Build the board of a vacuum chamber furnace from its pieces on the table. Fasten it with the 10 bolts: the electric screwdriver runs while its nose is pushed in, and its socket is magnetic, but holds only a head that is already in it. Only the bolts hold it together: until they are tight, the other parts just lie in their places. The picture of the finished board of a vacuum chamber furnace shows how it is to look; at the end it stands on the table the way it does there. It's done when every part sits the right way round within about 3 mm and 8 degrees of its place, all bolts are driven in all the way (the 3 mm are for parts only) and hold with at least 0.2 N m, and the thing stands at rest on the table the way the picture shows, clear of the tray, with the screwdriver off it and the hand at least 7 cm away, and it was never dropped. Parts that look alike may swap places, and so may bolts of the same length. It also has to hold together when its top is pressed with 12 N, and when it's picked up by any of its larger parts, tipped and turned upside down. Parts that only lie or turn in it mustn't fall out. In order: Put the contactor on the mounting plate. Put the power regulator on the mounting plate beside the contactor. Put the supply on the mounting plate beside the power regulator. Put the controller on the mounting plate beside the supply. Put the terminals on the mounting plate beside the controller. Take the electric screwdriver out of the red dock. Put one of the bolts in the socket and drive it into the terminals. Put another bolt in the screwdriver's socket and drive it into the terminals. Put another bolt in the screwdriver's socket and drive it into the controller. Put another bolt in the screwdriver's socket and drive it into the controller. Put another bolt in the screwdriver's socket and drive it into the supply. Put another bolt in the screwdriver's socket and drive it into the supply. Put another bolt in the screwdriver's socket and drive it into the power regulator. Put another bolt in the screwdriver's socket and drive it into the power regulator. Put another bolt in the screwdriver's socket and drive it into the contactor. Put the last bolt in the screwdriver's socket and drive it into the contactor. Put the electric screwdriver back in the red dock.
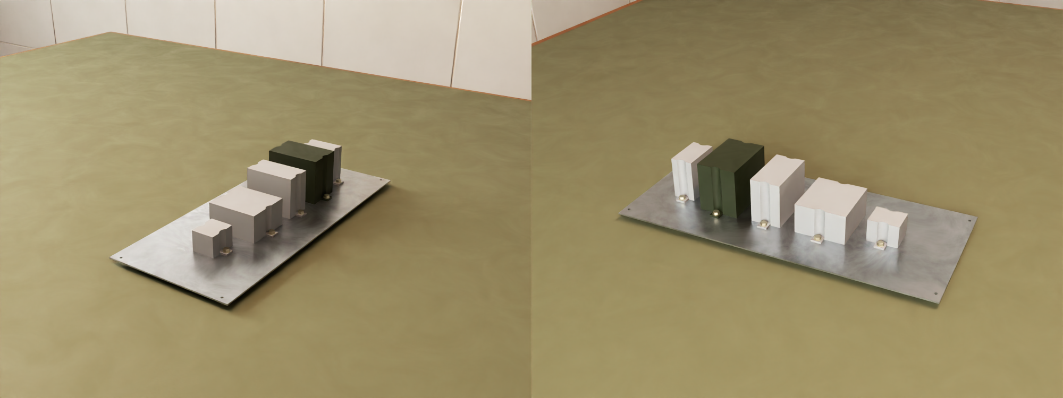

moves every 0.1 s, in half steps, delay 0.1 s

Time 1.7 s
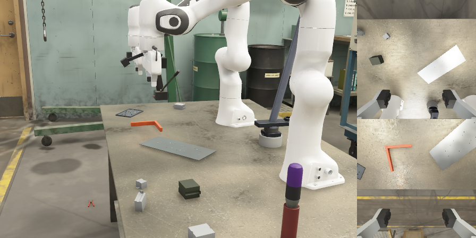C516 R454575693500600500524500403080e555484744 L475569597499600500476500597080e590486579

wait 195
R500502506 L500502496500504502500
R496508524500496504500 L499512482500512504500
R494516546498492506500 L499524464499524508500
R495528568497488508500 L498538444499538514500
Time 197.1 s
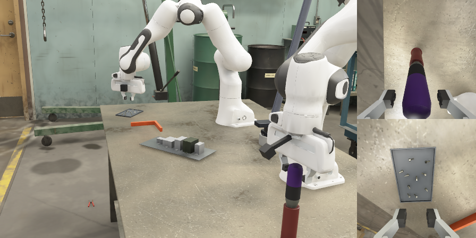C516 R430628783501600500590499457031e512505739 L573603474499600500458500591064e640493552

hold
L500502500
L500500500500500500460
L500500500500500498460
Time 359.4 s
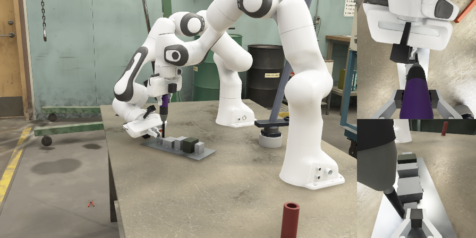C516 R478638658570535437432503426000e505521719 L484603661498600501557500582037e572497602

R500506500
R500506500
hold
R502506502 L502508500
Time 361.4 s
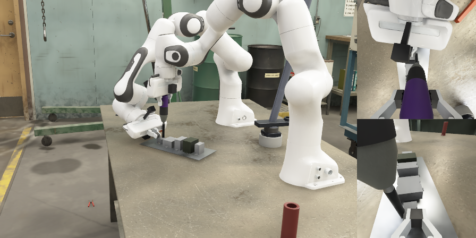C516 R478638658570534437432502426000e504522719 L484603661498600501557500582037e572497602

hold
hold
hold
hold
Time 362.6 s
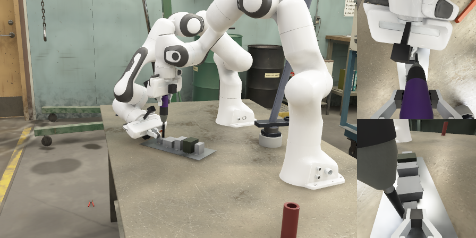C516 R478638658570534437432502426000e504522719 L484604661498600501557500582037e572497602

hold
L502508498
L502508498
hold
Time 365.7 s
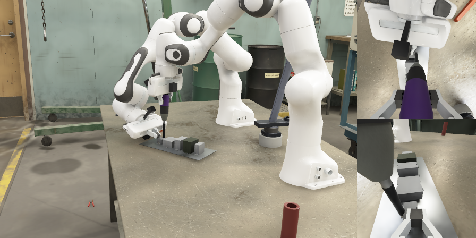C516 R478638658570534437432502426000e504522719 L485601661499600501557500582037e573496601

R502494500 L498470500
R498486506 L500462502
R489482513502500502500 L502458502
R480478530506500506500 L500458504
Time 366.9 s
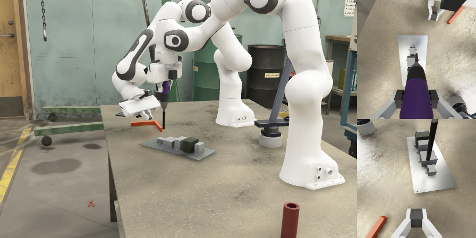C516 R465628694557563447431502428000e514505731 L485589662499600500557500582037e577494598

R470502598521502520500e517482513
R468502598521500520500
R469500594521500520500
R466500598521500520500
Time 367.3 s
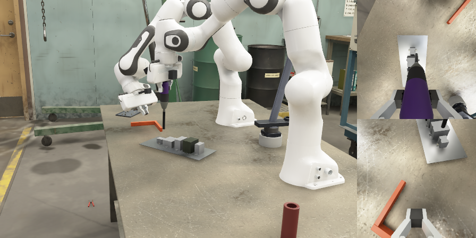C516 R459628716546578457429502429000e518501735 L485589662499600500557500582037e577494598

R468500600521500520500
R470502602521502518500
R468502600521502520500
R468502600521500520500
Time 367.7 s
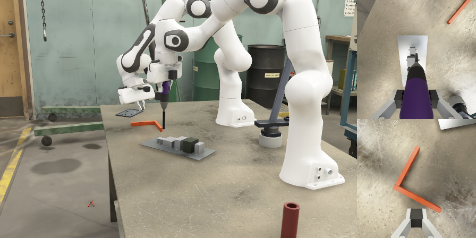C516 R451628740532590470428502430000e519499739 L485589662499600500557500582037e577494598

R470504602521500520514
R470504602521502520509
R468504600521502520500
R468506600521502518500
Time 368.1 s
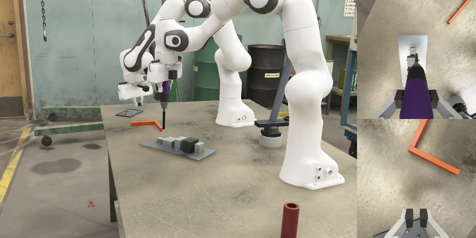C516 R446629759521596481427502431009e518499742 L485589662499600500557500582037e577494598

R468512602521502518500e480516502
R468520600521500520500
R471530594521500520500
R473536582519502518500
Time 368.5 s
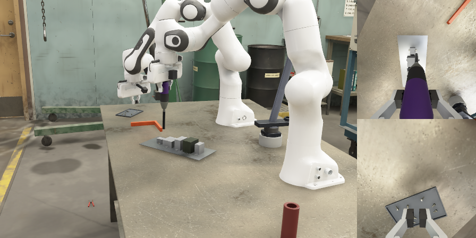C516 R439633780507600495427502432008e513503743 L485589662499600500557500582037e577494598

R479542563517502513500
R485538539511500509500
R492532519506500504500
R495518508
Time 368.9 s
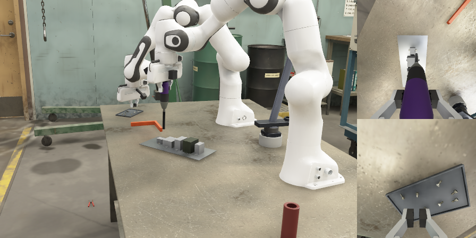C516 R436640790501600502426502433008e507509745 L485589662499600500557500582037e577494598

R500508502502500502500
hold
hold
hold
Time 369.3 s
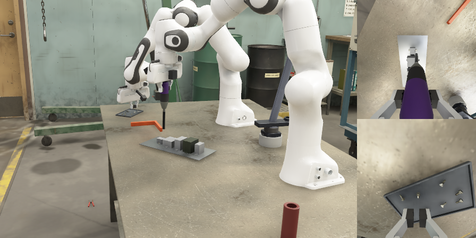C516 R436641790500600503426502433008e506510745 L485589662499600500557500582037e577494598

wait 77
R500502498 L502496502
R500508498500496500500 L509484511
R498516498500492500500 L518468524
R498518500500490500500 L529450538
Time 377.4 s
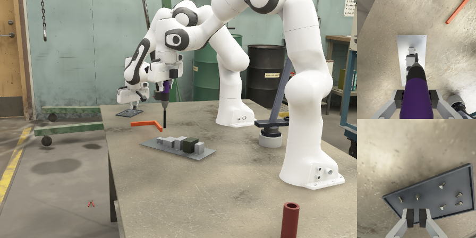C516 R436643790500600503428502431008e505511745 L487586664499600500557500582037e578493598

R500518500500492500500 L534438547
R500514498500496500500 L540430551
R498510496 L540430549
R500506500 L538440547
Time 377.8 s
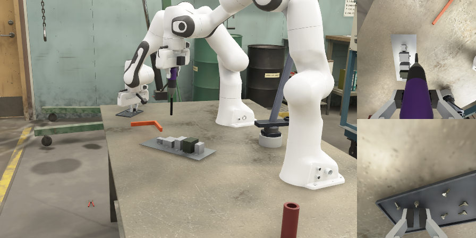C516 R436646790500600503431502428008e504513745 L496570676499600500557501582037e583491598

R500506500 L533454541502500500500
R500504500 L522476528
R500502500 L511492515
R500502500
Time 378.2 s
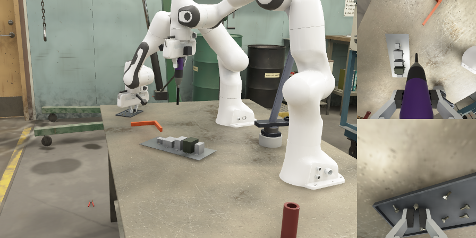C516 R436647790500600503431502428008e503513746 L500566681499600501557500582037e585490598

hold
L500498500
R500500500
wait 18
R500500500500500500503
R500500500500500500503
R500500500500500500503
R500500500500500500503
R500500500500500500503
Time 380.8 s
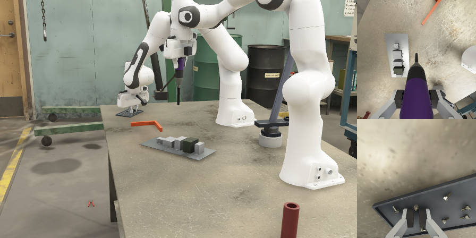C516 R436647790500600503431502428009e503514746 L500566681499600501557500582037e585490598

R500500500500500500497
hold
hold
hold
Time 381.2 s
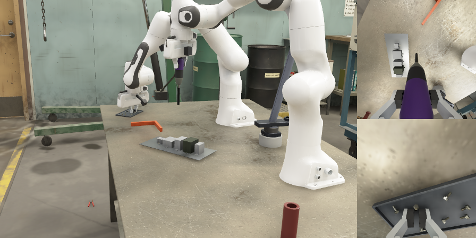C516 R436647790500600503431502428003e503514746 L500566681499600501557500582037e585490598

R500500500500500500497
hold
R500500500500500500505
hold
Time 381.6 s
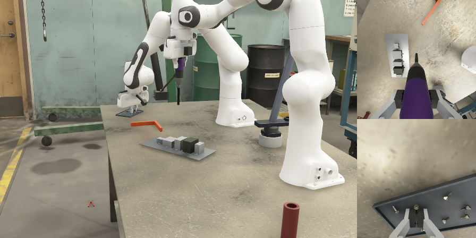C516 R436647790500600503431502428002e503514746 L500566681499600501557500582037e585490598

hold
hold
hold
hold
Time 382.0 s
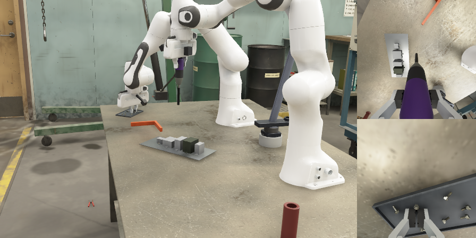C516 R436647790500600503431502428003e503514746 L500566681499600501557500582037e585490598

hold
R500500500500500500497
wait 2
R500500500500500500515
R500500500500500500504
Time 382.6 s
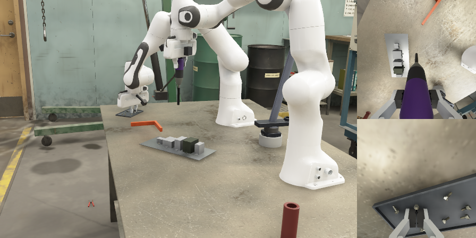C516 R436647790500600503431502428002e503514746 L500566681499600501557500582037e585490598

hold
hold
hold
hold
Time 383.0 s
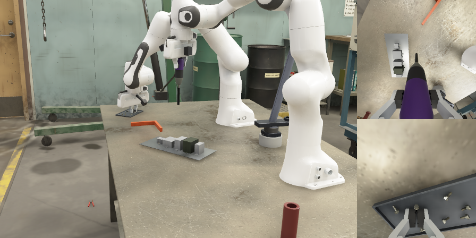C516 R436647790500600503431502428003e503514746 L500566681499600501557500582037e585490598

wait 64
R500500500500500500506
hold
hold
hold
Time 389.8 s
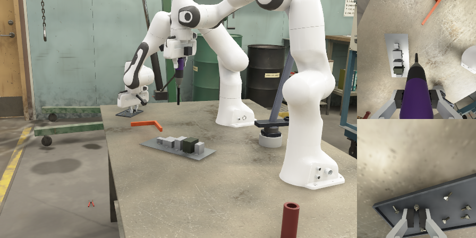C516 R436647790500600503431502428007e503514746 L500566681499600501557500582037e585490598

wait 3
R500500500500500500503
R500500500500500500503
R500500500500500500503
R500500500500500500496
R500500500
hold
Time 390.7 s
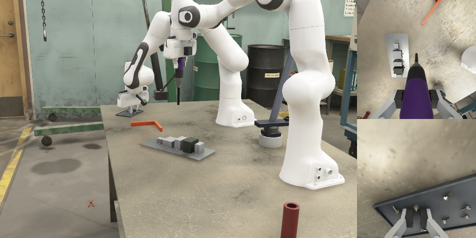C516 R436647790500600503431502428003e503514746 L500566681499600501557500582037e585490598

R500500500500500500497
hold
hold
R500500500500500500514
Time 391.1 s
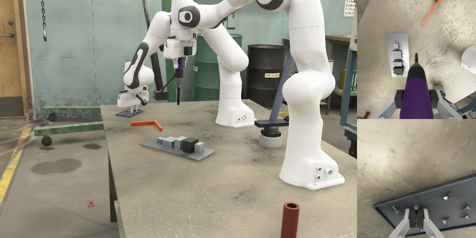C516 R436647790500600503431502428002e503514746 L500566681499600501557500582037e585490598

R500500500500500500504
hold
hold
hold
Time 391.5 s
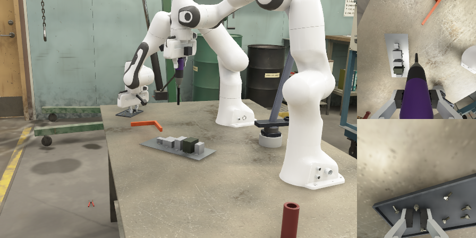C516 R436647790500600503431502428003e503514746 L500566681499600501557500582037e585490598

hold
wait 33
R500492500
R502482496
R507472483494502496500
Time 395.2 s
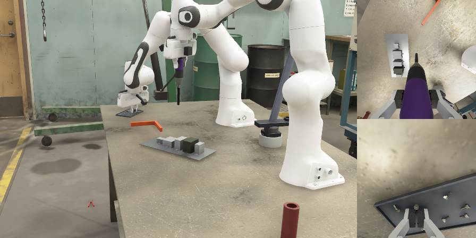C516 R436645789500600503431502428003e504512745 L500566681499600501557500582037e585490598

R517470467491504489500
R523472444483506485500
R532478420478508478500
R537478409474508474500
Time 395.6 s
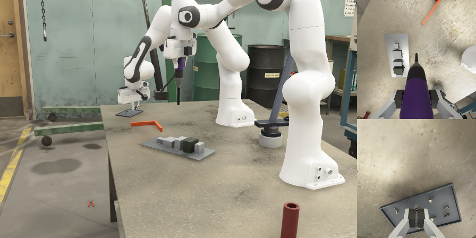C516 R441640778511599491427502431003e509507744 L500566681499600501557500582037e585490598

R540478403470508474500
R544478405468510473500
R548478405468510473500
R548476403468510473500
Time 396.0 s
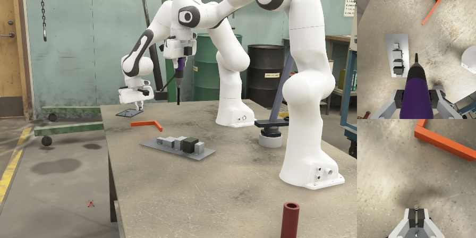C516 R450635757527591469423502436003e514503744 L500566681499600501557500582037e585490598

R550476402468510475500
R552478404468510475500
R551480408466510475500
R553480412466510477500
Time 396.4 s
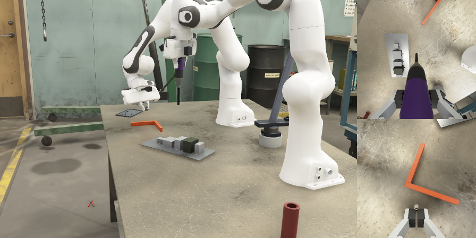C516 R461630736539576447419501442003e517500744 L500566681499600501557500582037e585490598

R555480414466510477500
R557480414466510477500
R559480416464510477500
R559478418464510479500
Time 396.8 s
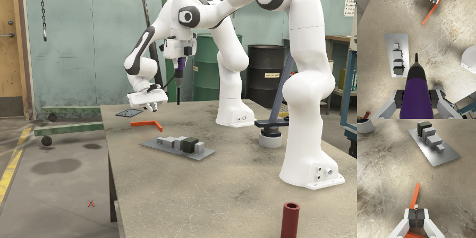C516 R475625716545550426414501448003e517500744 L500566681499600501557500582037e585490598

R560478421463510481500
R561476419463510481500
R563478417463510481500e491508485
R563478417465510481500
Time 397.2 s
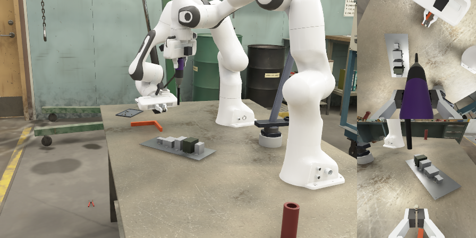C516 R486621700545526414411500454003e517500743 L500566681499600501557500582037e585490598

R562480421465510483500
R554482432471508486500
R545488443477506488500
R530492456487504493500
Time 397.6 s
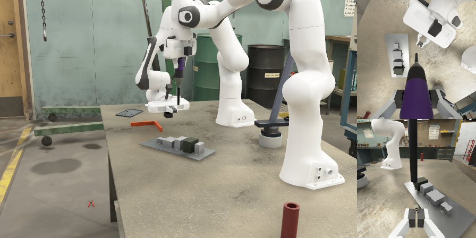C516 R497617685541503409409500459003e515502740 L500566681499600501557500582037e585490598

R518498469494502498500
R507500485498500500500
hold
hold
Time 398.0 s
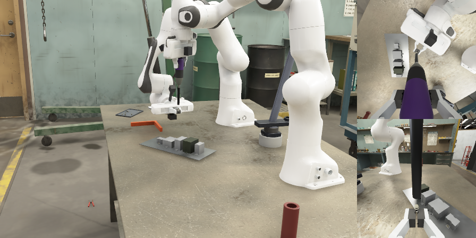C516 R500617681541500409409500459003e514503738 L500566681499600501557500582037e585490598

hold
R500500500
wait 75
L500502500
L498506498
L498512496
L496514494
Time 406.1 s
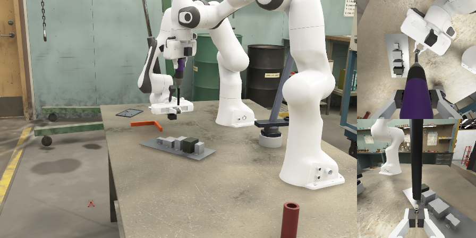C516 R500617681541500409409500459003e514503738 L500567681499600501557500582037e585490598

L496514496
L498512500
L500510502
L500508500
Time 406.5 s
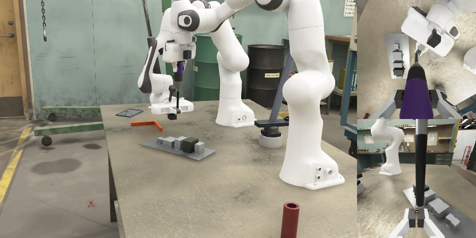C516 R500617681541500409409500459003e514503738 L500571680499600501557500582037e584491599

L500506500
L502506500
L502506498
hold
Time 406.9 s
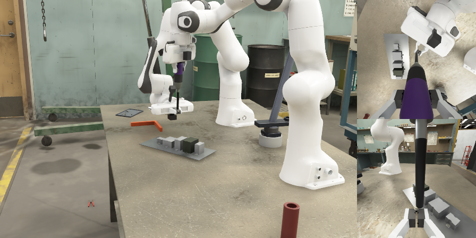C516 R500617681541500409409500459003e514503738 L500571680499600501557500582037e584491599

L502502496
hold
L500498498
L500494500
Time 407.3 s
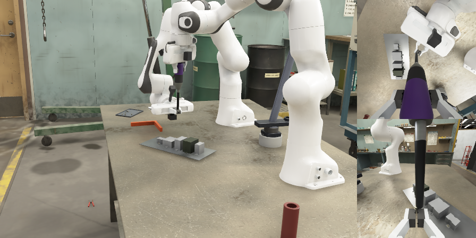C516 R500617681541500409409500459003e514503738 L500571680498600502557500582037e584490598

L502488502
L504482504
L504480504
R500500500 L504482504
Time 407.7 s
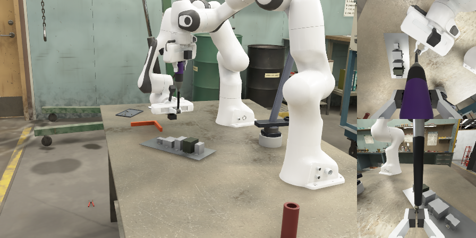C516 R500616681541500409409500459003e514503738 L500569680499600501557500582037e585490598

L502488504
L500492502
hold
hold
